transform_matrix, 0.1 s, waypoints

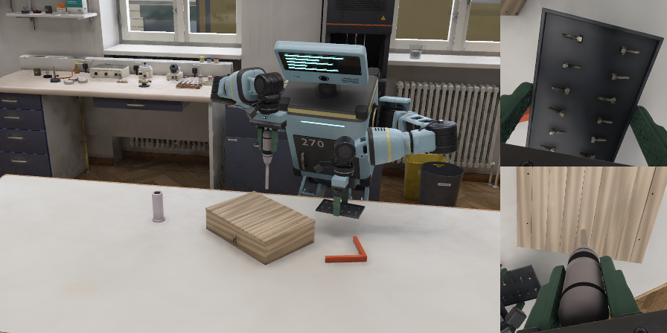R 555 -83 1078, 0 0 -100, -9 -100 0, 33. L 450 149 864, 0 1 -100, -100 3 0, 96. Base. Camera 2068 482 1643, -86 -36 -37, -39 92 1
right matrix: 0.996 -0.090 0.001 0.555 -0.090 -0.996 0.005 -0.083 0.001 -0.005 -1.000 1.078; gripper: 0.033
left matrix: -0.030 -1.000 -0.001 0.450 -1.000 0.030 0.007 0.149 -0.007 0.001 -1.000 0.864; gripper: 0.096
base: 0.000 0.000 0.000

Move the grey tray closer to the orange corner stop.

right matrix: 0.997 -0.076 -0.001 0.555 -0.076 -0.997 0.002 -0.080 -0.001 -0.002 -1.000 1.078; gripper: 0.000
left matrix: -0.029 -1.000 -0.002 0.451 -1.000 0.029 0.002 0.152 -0.002 0.002 -1.000 0.866; gripper: 0.088
base: 0.023 0.035 0.095
